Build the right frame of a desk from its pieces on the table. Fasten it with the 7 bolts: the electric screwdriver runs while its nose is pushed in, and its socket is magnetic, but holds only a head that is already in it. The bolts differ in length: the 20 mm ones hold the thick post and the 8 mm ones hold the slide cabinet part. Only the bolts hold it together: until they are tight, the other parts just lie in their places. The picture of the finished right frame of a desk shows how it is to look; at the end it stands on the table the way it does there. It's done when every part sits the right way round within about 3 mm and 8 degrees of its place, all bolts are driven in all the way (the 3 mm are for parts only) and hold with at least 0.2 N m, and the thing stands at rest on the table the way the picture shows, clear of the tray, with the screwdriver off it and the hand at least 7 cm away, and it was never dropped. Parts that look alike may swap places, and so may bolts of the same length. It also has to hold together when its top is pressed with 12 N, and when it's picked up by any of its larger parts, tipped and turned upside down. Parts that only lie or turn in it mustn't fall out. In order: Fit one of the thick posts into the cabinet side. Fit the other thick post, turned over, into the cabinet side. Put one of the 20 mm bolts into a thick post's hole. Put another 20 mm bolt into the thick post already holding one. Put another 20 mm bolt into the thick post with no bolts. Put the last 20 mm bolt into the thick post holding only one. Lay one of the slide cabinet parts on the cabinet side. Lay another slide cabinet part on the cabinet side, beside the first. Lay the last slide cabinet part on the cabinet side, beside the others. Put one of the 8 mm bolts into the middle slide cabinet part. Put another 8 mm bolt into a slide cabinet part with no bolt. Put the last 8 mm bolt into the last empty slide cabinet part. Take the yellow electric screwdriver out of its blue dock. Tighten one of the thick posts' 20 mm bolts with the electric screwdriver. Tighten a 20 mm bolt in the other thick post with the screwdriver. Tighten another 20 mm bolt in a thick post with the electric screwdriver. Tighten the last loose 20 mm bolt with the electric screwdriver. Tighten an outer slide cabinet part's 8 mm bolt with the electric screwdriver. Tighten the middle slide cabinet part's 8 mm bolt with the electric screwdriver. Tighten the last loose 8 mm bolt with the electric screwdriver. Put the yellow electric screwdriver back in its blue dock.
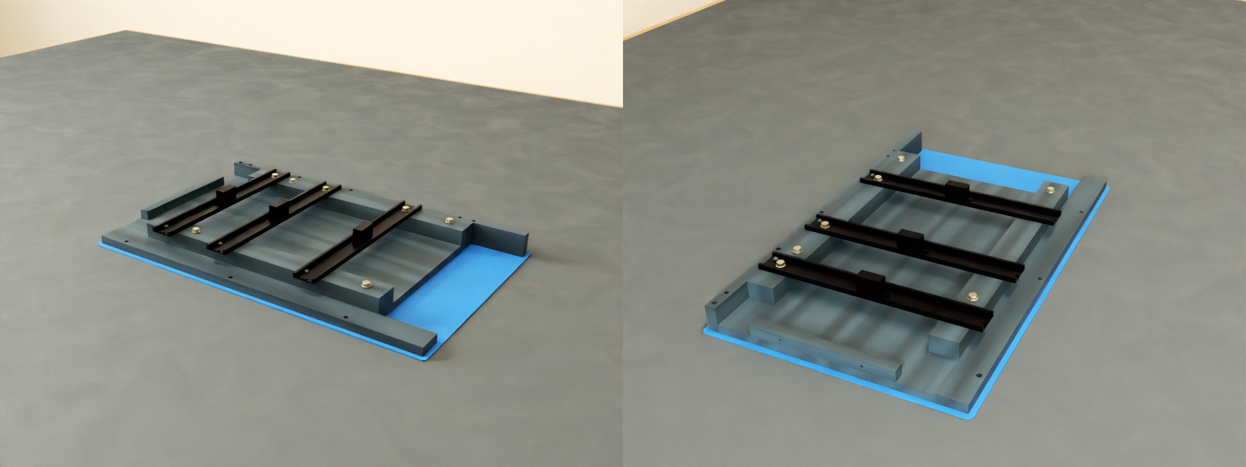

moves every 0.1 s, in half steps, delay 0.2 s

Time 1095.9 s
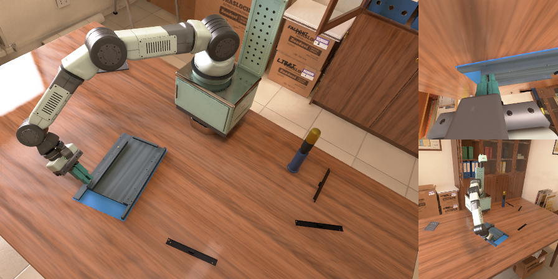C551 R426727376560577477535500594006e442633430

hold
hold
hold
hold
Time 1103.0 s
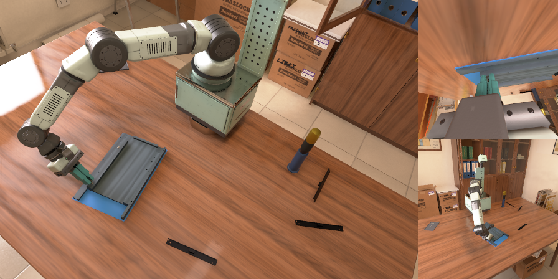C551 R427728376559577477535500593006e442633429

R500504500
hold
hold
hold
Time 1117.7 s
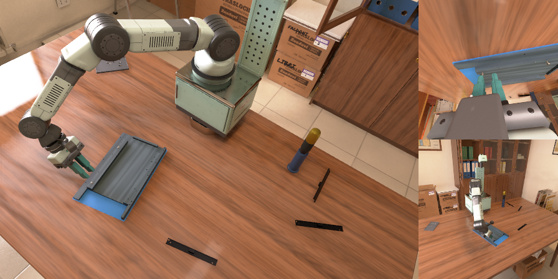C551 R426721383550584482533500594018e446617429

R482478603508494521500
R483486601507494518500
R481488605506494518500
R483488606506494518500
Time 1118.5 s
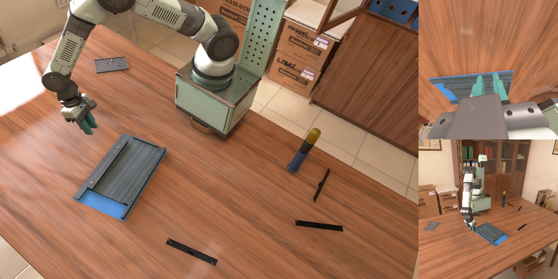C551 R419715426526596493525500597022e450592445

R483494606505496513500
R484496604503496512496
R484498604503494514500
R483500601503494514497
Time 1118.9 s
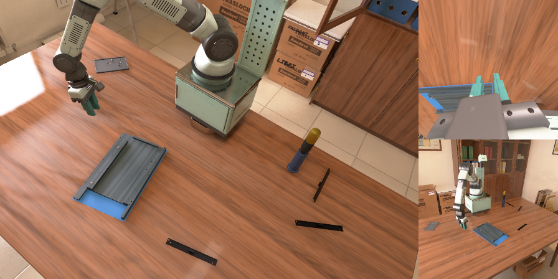C551 R416714448517599496523500597025e450587456

R481500607503496514500
R483500601503496512500
R484500604503496512500
R484500604503496514500
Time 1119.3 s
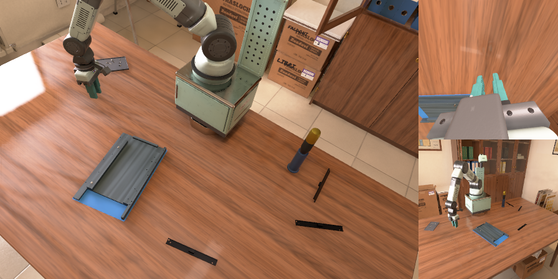C551 R412714470507600498519500598022e450585468

R485502607504496515504
R485504607504494515500
R486504605502494516500
R485504607502496516500
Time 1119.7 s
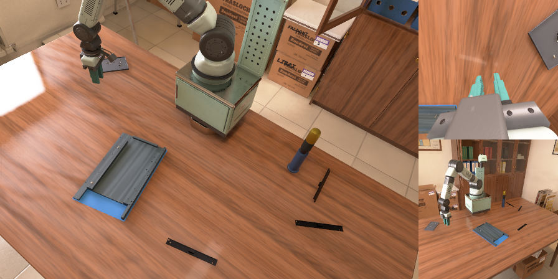C551 R409714492497600501515500599026e451585482

R485506607504496517500
R485508602503494519500
R485512607502494520503
R486514600501494522500
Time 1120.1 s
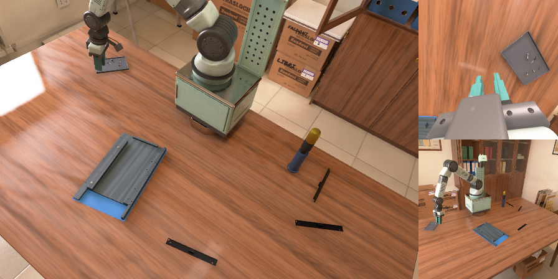C551 R406715514484599502512500599026e455587500

R486520594502496525495
R488522584503496528500
R490526563502494525500
R494528545502496520506
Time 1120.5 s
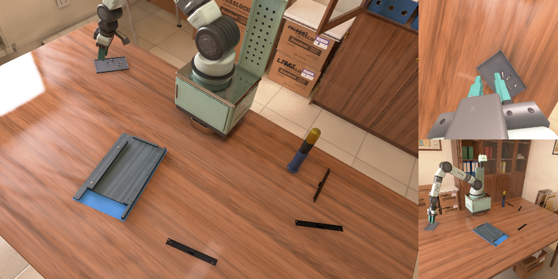C551 R403719534468595503508500600028e462593520

R495522522501498513500
R499516508
hold
R500504500499500502500
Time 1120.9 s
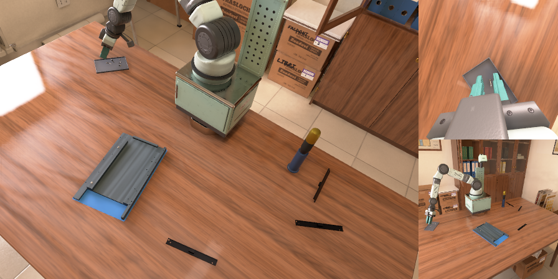C551 R402724540458591503506500600024e467600531

hold
R502502501500500500500
hold
hold
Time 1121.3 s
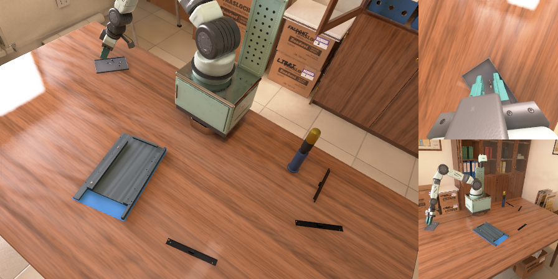C551 R402724540457590503506500600024e467600532

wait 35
R500500500500500500497
R498502499500500500496
R498506499
R500512500500500500497
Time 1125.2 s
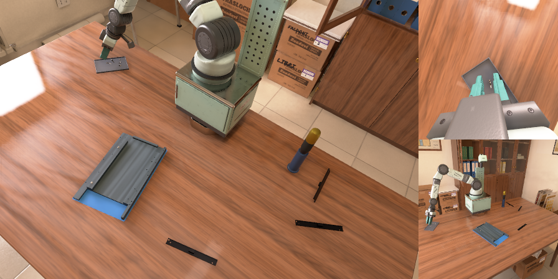C551 R403724540458591503506500600020e467600531

R502516501
R500518500500500500497
R500518500
R500520500
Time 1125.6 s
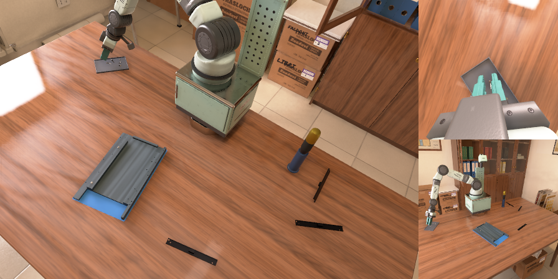C551 R402727540458591503506500600014e466603532

R500518500
R500516500
R500514500
R500510500
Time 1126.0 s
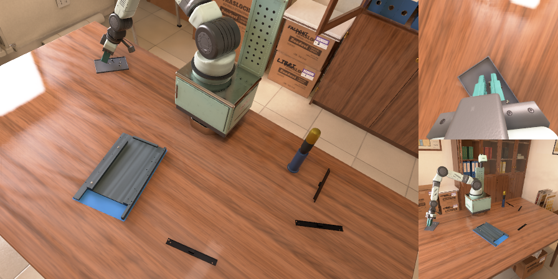C551 R402731540458591502506500600014e465606533

R500506500
R500504500
hold
hold
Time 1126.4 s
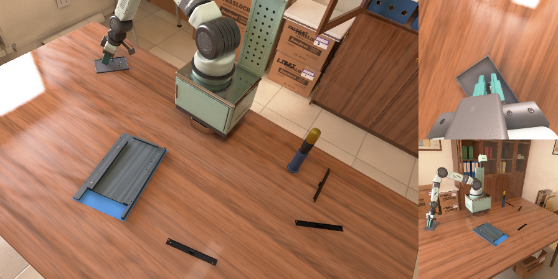C551 R402733540458591503506500600014e465607533

R500500500500500500497
R500500500500500500496
R500500500500500500508
R500500500500500500497
hold
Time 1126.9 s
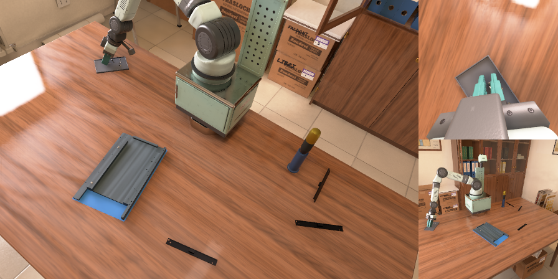C551 R402733540458591503506500600010e465608533

hold
R500500500500500500497
hold
hold
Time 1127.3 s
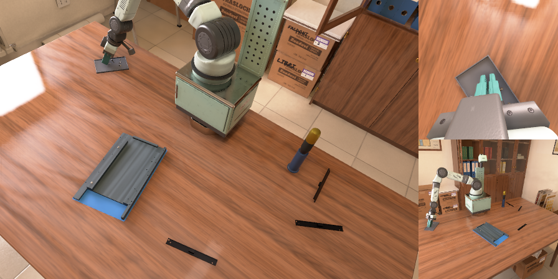C551 R402733540458591503506500600006e465608533

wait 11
R500496500
R500492500500496500500
R498488499500486500500
R499488497500472500500
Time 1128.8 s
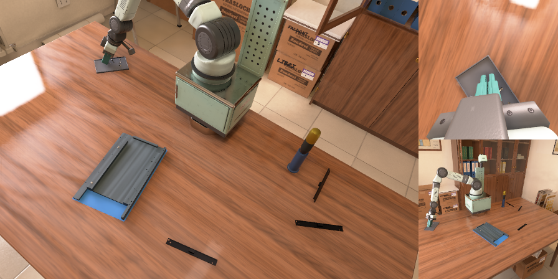C551 R402732540458591502505500600006e465607533

R500492496500456500500
R502498496500446500500
R502502496500446500500
R502506496500456500500
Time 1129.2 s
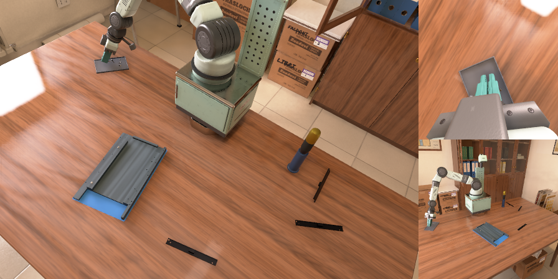C551 R402731539459591490476500597006e472610541

R501510498500472500500
R501512498500488500500
R501508498
R500504500
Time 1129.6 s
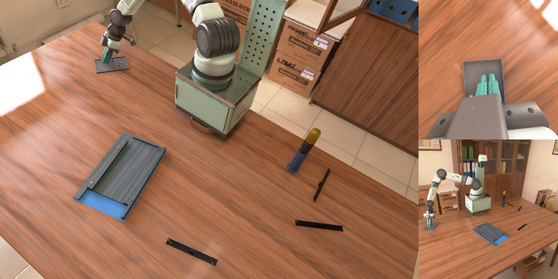C551 R403732539462591481455500589006e476616546

R499502502
hold
hold
hold
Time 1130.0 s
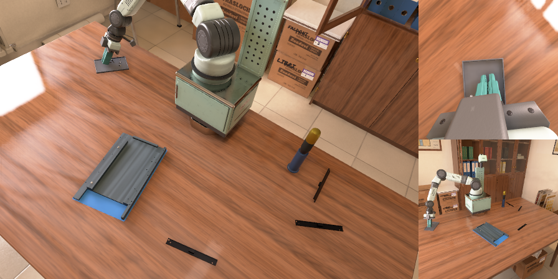C551 R403733539462591482455500589006e476617546

hold
hold
hold
R500500500500500500505
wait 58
R500498500
R500494500
R500486500500502500500
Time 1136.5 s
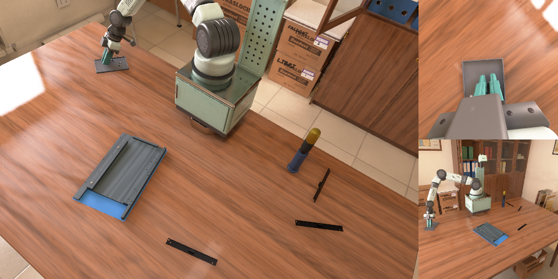C551 R403733539462591482455500589011e476617546

R500470500502506496500
R500452500503514493500
R500430500505526489500
R499418502504536484505
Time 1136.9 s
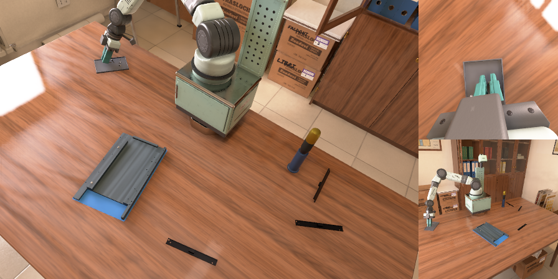C551 R403729539463591483458499591011e475610543

R500414500503546482500
R504422502502552479503
R502426501502558479500
R504436502500560480500
